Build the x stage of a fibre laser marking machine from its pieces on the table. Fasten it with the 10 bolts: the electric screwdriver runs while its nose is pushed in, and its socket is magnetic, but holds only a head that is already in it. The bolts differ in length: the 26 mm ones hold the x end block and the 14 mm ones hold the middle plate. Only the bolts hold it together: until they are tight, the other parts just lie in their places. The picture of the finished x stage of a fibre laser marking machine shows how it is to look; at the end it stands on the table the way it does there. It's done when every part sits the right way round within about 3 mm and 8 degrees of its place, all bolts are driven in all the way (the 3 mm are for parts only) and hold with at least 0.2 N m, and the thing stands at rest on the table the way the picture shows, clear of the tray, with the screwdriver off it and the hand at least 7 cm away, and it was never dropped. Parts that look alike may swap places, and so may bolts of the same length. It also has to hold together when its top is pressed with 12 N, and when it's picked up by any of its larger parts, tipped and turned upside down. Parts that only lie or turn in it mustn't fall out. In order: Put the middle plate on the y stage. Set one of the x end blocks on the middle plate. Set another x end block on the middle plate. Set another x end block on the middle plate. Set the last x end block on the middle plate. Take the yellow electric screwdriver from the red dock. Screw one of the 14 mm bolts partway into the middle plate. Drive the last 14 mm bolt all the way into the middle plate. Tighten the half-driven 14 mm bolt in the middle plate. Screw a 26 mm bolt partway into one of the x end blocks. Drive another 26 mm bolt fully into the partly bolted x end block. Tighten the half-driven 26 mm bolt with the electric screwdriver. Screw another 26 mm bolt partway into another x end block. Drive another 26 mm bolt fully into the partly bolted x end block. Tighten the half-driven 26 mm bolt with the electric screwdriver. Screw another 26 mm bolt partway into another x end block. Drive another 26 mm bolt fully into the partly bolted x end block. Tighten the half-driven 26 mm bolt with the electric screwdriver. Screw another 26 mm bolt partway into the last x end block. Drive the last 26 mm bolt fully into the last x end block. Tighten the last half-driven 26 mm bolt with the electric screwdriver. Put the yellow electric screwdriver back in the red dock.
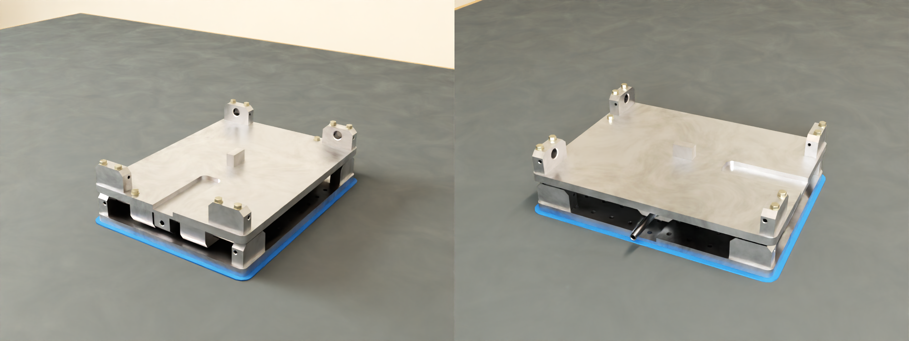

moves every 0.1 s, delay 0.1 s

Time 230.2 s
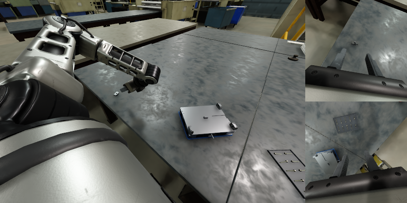C547 R608545259500600500507500400044e613511190 L460594368431559541552500586054e435527339 E544545

L473524523504489507500
L478524519503490505500
L486519513502493503500
L494510505
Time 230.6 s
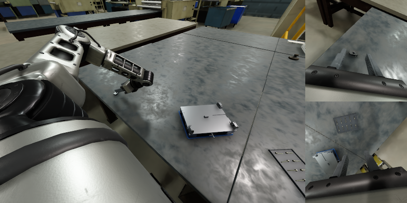C547 R608544259500600500507500400044e613510190 L448602377420551531536500593054e439531340 E544545

hold
hold
hold
hold
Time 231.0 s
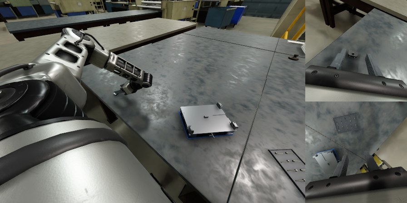C547 R608544259500600500507500400044e613510190 L448604378419550531536500593054e440531341 E544545

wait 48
L500499500505496498503
L499498500513489495500
L498497499518484493496
L499496499520483492500
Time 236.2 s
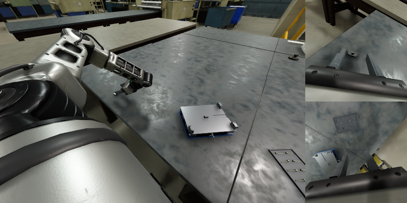C547 R608544259500600500507500400044e613510190 L448603378419550529525486596057e439532340 E544545

L500496499521483492500
L499496499521483492500
L498496499521483492500
L499496499521483491500
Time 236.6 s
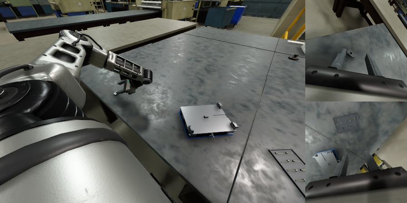C547 R608544259500600500507500400044e613510190 L447601377418553524497455589053e437532340 E544545

L500496499520483491500
L499496499520483492503
L499496499521483492500
L500496500521483492494
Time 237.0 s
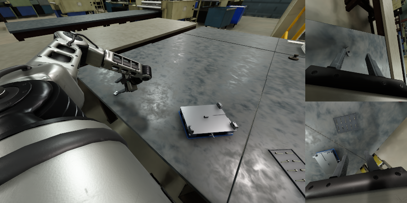C547 R608544259500600500507500400044e613510190 L447600377420556520469432566056e434533339 E544545

L500496500520483492500
L499496499520483491500
L498497499521483491500
L498497500521483492500
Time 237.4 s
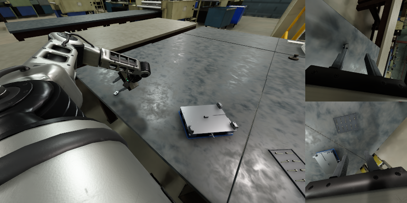C547 R608544259500600500507500400044e613510190 L447598376423561517446422532050e431533337 E544545

L498498500520483492500
L498499499520483492503e493497497
L498500499521483492500
L498501500521483492495
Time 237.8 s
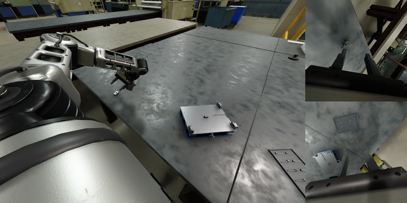C547 R608544259500600500507500400044e613510190 L446598376426565518433426491053e428533336 E544545

L499503500521483491500
L500504500521483491500
L499504501520483492500
L499504501520483492500
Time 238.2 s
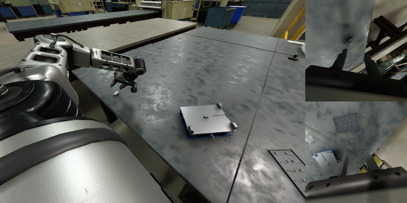C547 R608544259500600500507500400044e613510190 L445599376430569520432445452048e425533334 E544545

L499505500521483492500
L500505500521483491500
L500505501520483491500
L500506501519484492500
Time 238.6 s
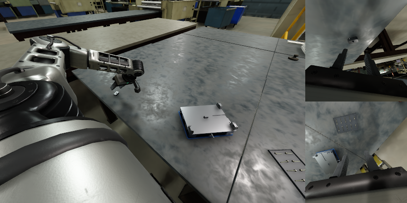C547 R608544259500600500507500400044e613510190 L445601377433571524443473423048e423534333 E544545

L500507501517486493500
L500509500514488494500
L499507500510492496500
hold
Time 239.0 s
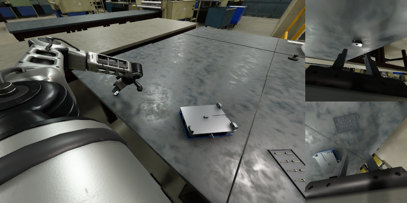C547 R608544259500600500507500400044e613510190 L445604377435571528459498409048e422535332 E544545

L500501500501499500500
hold
hold
hold
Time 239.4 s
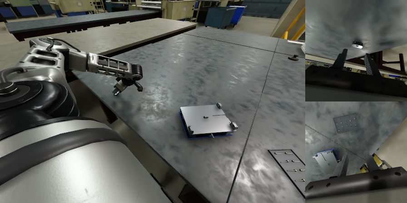C547 R608544259500600500507500400044e613510190 L445605377435571528460500408048e422535332 E544545

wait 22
L499503500500500500503
L498509501
L497512502500500500494
L497512502
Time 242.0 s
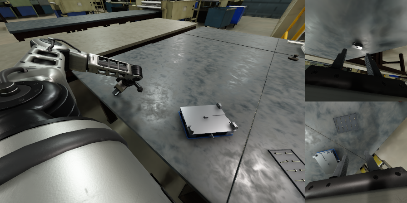C547 R608544259500600500507500400044e613510190 L444607377435571528460500408051e423536333 E544545

L498510501
L498508501500500500504
L498507501
L498506500
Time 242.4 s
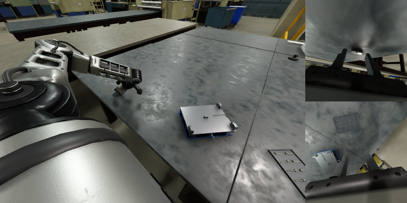C547 R608544259500600500507500400044e613510190 L443612378435571528460500408051e424537333 E544545

L499504500
hold
L500501501
L500501501500500500460
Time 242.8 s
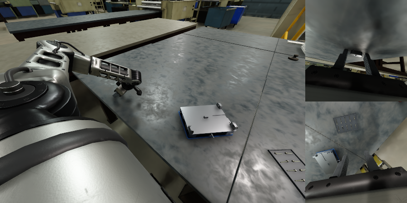C547 R608544259500600500507500400044e613510190 L443613378435571528460500408044e424537334 E544545

L500501500500500500460
L499501500500500500490
L499501500499500500490e501497501
L499501500499500500490
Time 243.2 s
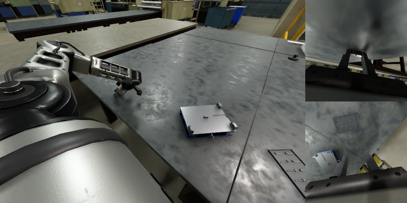C547 R608544259500600500507500400044e613510190 L443613378435570528460500408031e424536334 E544545

hold
hold
hold
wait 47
L501494499499501500500
